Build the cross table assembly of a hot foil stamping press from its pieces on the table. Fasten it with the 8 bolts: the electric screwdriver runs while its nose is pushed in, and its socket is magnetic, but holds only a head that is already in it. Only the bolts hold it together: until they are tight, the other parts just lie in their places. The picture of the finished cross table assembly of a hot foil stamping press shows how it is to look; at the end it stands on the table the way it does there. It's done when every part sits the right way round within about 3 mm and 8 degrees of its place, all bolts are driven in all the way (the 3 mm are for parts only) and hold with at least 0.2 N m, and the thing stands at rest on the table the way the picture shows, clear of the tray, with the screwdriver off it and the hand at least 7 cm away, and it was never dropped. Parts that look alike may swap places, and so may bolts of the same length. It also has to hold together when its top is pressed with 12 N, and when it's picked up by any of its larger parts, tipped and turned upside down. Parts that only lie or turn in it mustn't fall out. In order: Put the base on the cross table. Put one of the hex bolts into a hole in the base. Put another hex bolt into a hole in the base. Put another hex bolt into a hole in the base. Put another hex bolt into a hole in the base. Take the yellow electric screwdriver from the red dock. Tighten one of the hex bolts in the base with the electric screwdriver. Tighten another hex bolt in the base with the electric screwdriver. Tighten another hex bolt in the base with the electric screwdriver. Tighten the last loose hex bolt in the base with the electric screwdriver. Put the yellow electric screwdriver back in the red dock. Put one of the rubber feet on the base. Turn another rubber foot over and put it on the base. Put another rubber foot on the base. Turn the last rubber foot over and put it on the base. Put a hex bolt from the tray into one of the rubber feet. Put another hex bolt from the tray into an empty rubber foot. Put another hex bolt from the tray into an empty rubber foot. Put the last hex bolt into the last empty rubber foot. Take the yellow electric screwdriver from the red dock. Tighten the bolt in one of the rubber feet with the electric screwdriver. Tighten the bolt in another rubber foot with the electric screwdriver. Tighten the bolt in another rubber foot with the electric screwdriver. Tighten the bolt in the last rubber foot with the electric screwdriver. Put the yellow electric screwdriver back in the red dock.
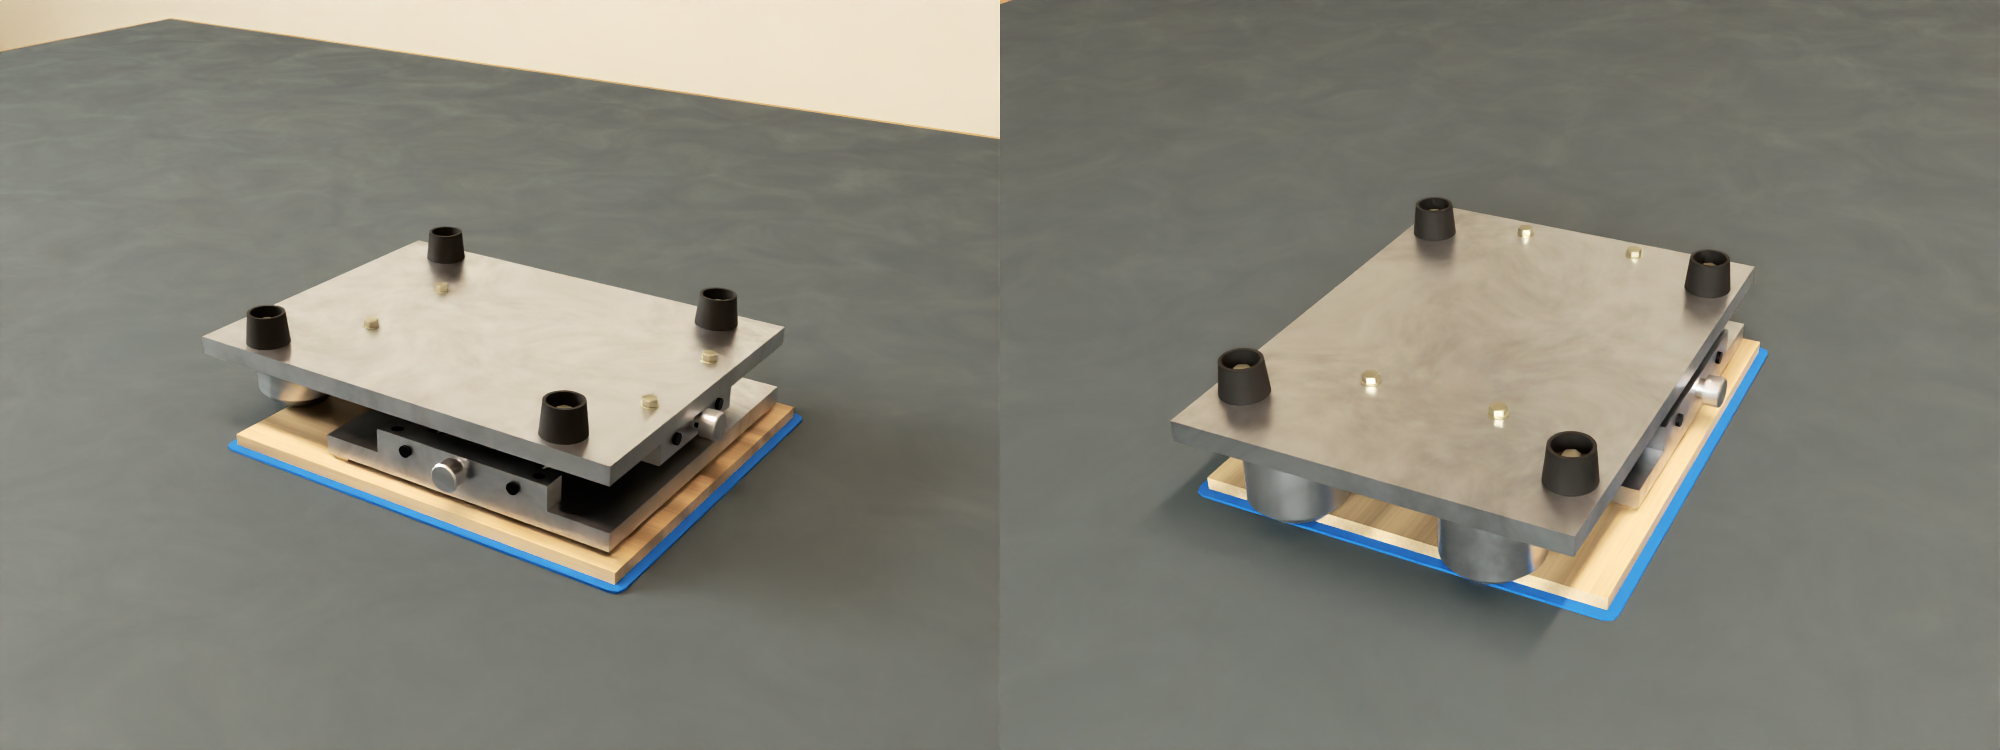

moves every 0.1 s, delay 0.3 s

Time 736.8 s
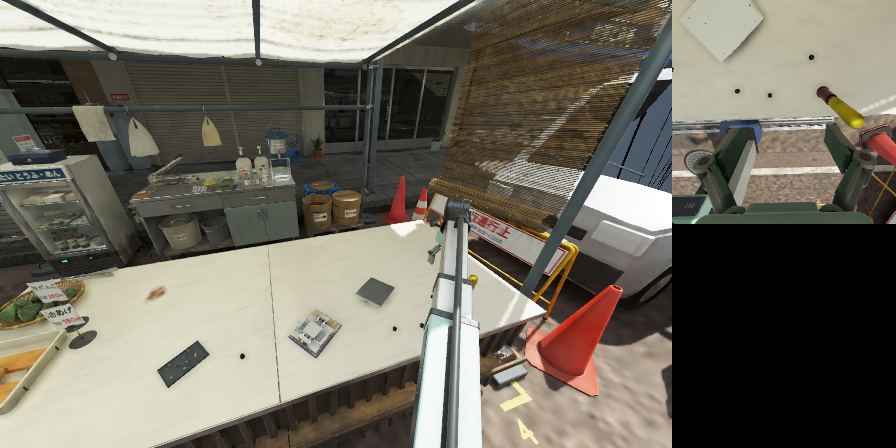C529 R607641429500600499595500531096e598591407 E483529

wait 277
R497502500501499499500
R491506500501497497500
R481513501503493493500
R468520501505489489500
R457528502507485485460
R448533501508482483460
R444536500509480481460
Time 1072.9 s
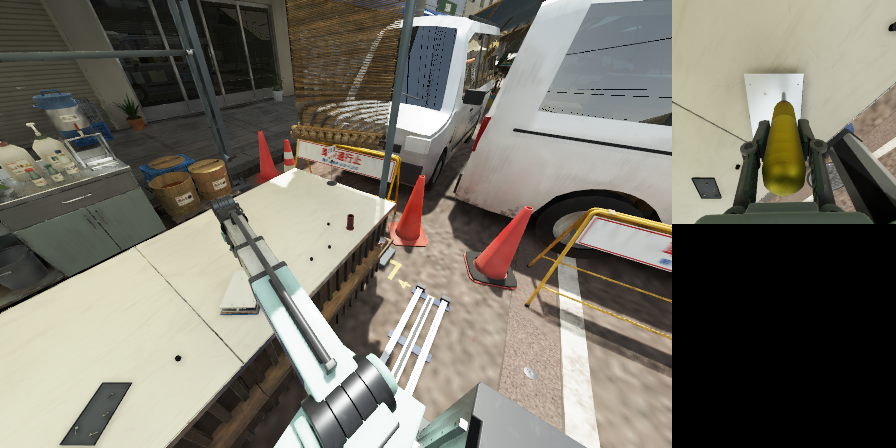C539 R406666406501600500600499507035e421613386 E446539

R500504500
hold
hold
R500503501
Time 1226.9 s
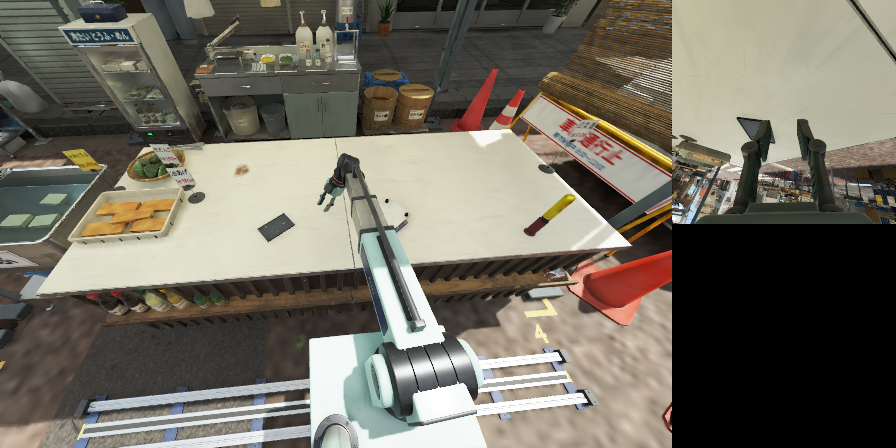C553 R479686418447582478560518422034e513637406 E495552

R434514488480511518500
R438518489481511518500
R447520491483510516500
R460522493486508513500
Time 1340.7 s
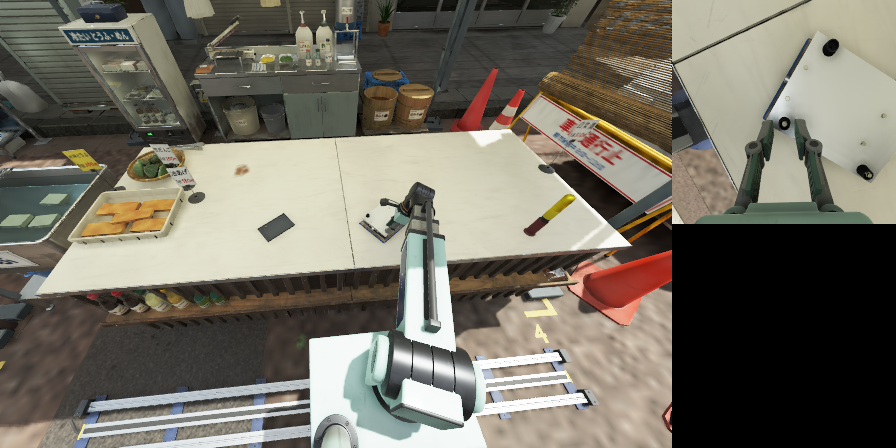C553 R559691392471596507526500597028e569635364 E495552

R500501500
R500502500
R501503500
R501504500
R500505500
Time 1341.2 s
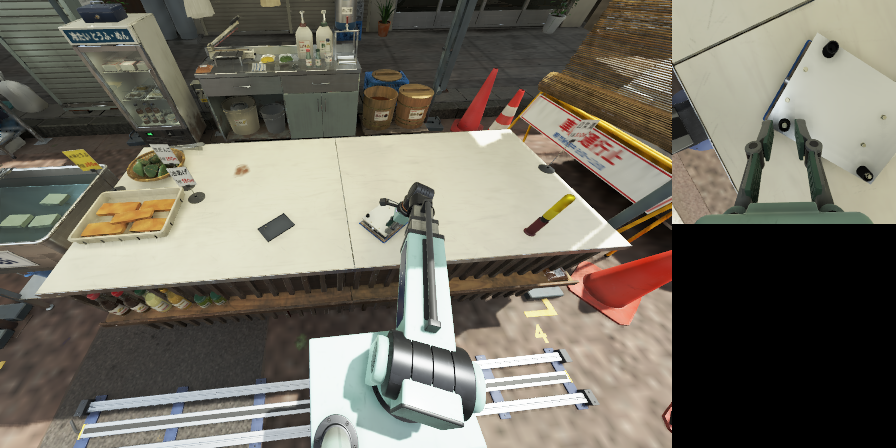C553 R559692392471596507526500597028e569635364 E495552

R500504500
R500503500
hold
R500501500500500500486
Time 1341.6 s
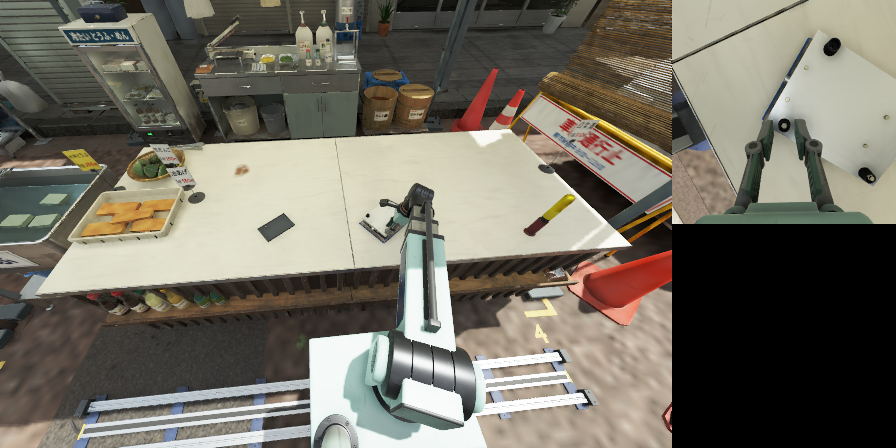C553 R559693392471595507526500597028e569636364 E495552

hold
hold
hold
hold
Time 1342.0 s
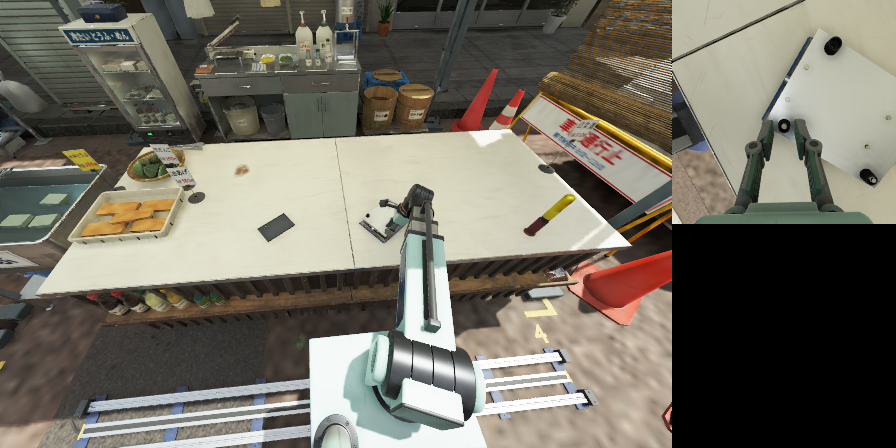C553 R559693392471595507526500597015e569636364 E495552

hold
hold
hold
hold
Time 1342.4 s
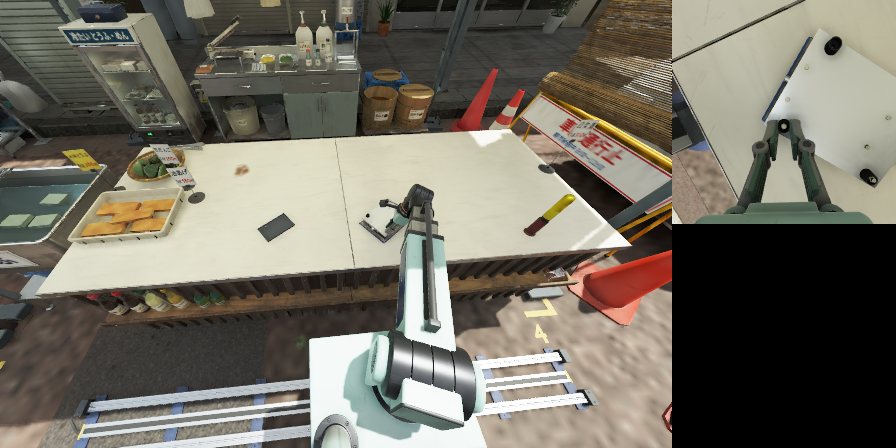C553 R559693392471596507526500597015e569636364 E495552

hold
hold
hold
hold
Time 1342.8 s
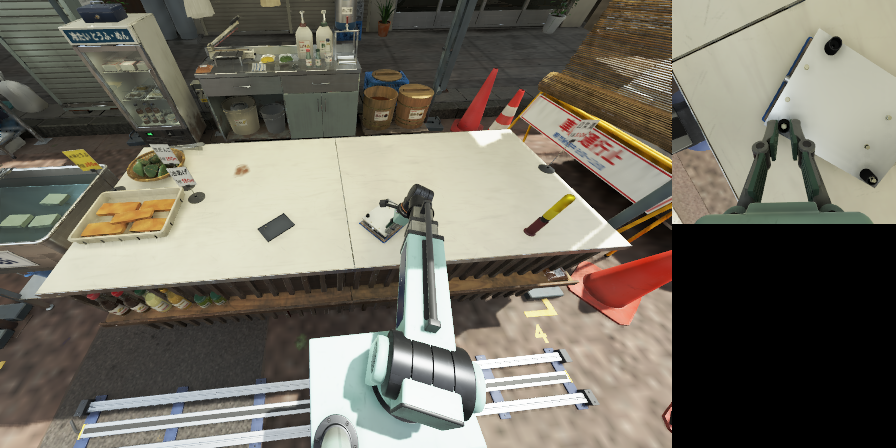C553 R559693392471596507526500597015e569636364 E495552

hold
hold
hold
hold
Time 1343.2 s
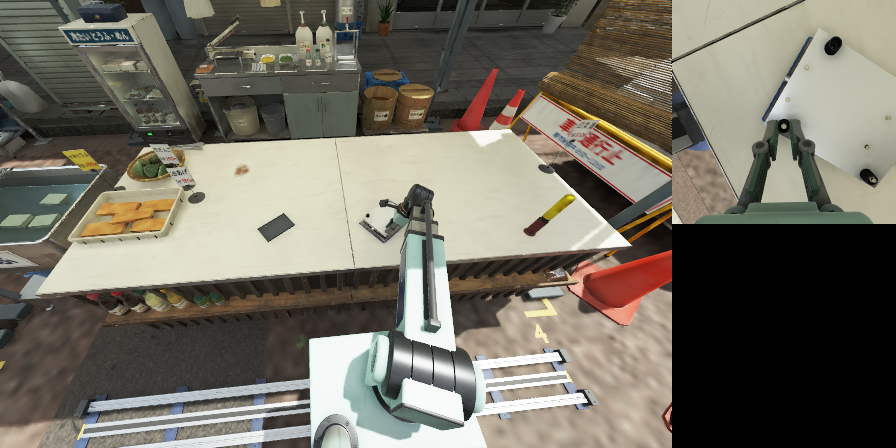C553 R559693392471596507526500597015e569636364 E495552

hold
hold
hold
hold
R501500499501500500500
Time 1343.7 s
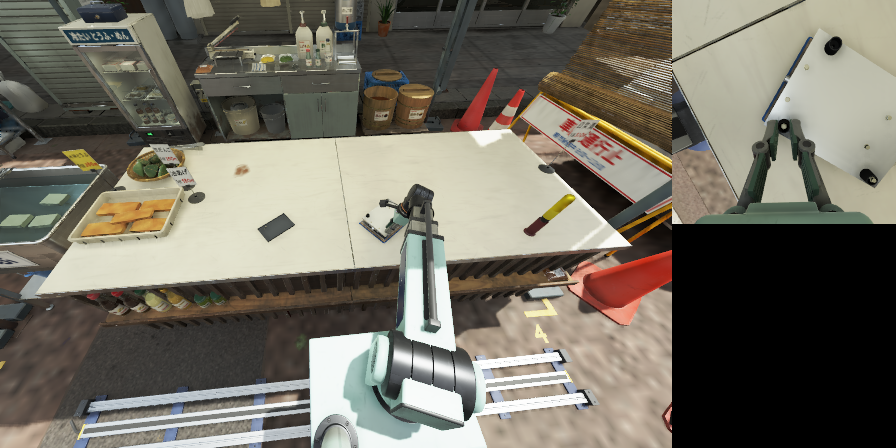C553 R559693392471596507526500597015e569636364 E495552

R501500499502500500500
R502500498
R501500499
hold
hold
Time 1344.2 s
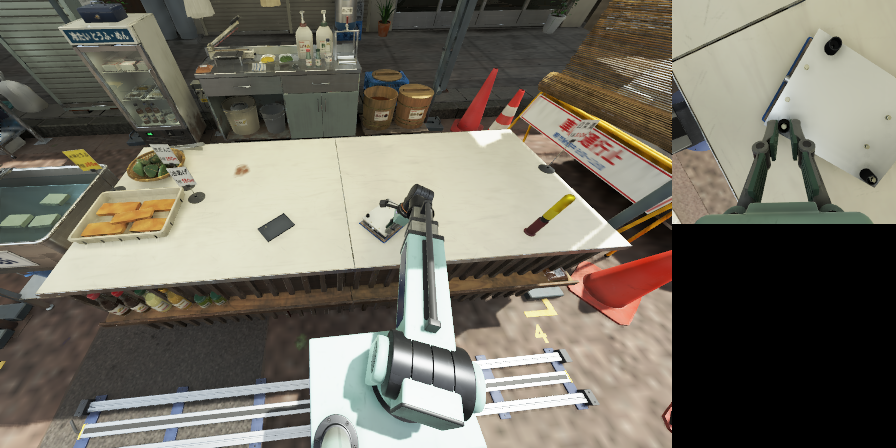C553 R559693392471595508526499597015e569636363 E495552

hold
hold
hold
hold
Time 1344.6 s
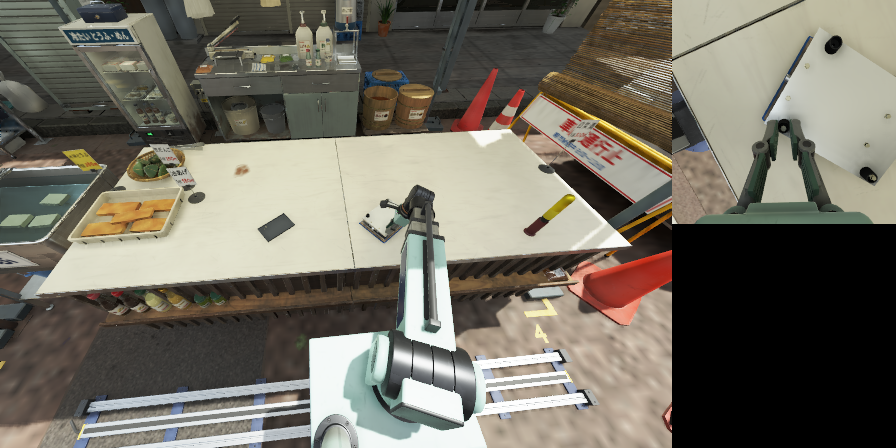C553 R559693392471595509526499597015e569636363 E495552

hold
hold
hold
hold
